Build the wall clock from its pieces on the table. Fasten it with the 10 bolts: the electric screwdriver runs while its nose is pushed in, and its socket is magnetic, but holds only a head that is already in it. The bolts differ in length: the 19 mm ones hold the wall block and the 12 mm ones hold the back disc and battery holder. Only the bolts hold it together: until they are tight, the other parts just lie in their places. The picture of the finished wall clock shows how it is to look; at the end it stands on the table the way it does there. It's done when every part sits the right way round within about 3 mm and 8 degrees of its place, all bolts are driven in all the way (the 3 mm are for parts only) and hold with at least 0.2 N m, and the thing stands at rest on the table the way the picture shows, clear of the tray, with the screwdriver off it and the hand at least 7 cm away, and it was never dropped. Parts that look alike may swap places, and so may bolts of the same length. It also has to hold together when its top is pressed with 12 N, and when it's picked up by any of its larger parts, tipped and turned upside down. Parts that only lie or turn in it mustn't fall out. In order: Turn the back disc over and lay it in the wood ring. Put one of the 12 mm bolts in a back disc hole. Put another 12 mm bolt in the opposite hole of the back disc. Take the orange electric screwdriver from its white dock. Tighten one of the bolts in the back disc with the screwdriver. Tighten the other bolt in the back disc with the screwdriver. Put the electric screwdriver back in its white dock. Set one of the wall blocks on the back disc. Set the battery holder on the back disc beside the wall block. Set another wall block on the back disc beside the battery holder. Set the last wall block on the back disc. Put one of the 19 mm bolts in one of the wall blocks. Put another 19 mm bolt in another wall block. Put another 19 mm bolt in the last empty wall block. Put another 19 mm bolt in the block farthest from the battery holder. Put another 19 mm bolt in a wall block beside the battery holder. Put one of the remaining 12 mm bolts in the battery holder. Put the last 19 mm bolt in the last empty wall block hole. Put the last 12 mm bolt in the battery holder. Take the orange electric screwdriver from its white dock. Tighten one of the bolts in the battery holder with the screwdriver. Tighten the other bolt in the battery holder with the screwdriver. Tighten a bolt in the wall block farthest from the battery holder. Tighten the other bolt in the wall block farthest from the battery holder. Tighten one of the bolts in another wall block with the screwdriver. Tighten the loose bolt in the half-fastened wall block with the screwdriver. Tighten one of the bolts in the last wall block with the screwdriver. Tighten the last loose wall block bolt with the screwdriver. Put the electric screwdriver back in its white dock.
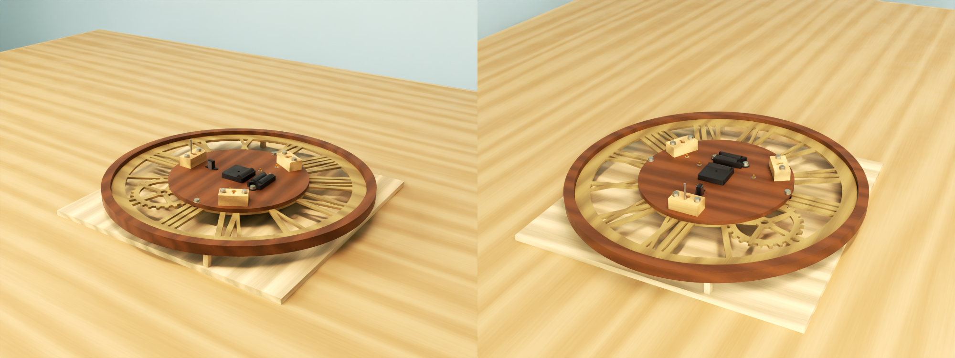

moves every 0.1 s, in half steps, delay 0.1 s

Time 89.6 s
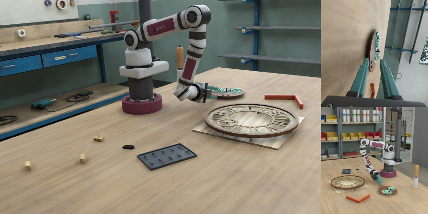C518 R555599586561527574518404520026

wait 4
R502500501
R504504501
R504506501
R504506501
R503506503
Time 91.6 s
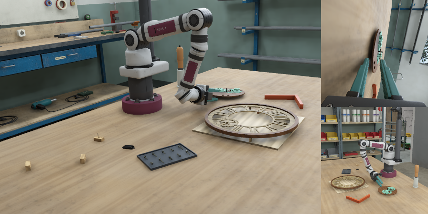C518 R556602587561527574517404520026

R502500501
R507500508
R511500514
R515500517
R515500517
R515500517
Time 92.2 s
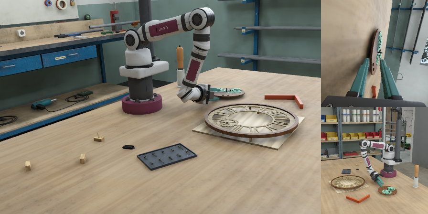C518 R558602589561527574518404520026

R513500516
R513500516
R511500514
hold
hold
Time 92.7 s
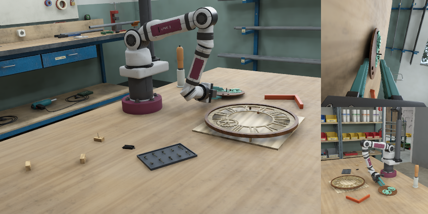C518 R561602593561527574518404520026

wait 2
R500500500500500500496
R500494500
R501488498500500500486
R500484497
R497482497501500498494
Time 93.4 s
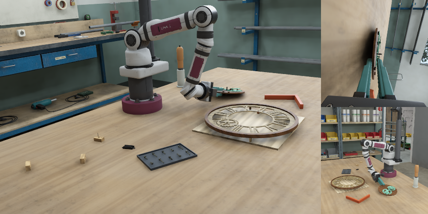C518 R561600593561527574518404520012

R498486499
R498494499
hold
hold
hold
hold
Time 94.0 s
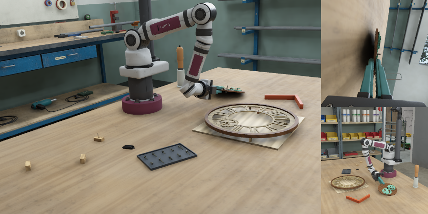C518 R561598593561526574517403520004

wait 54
R500494500
R500480500
R500464500
R499446502
R497436500
R498436499
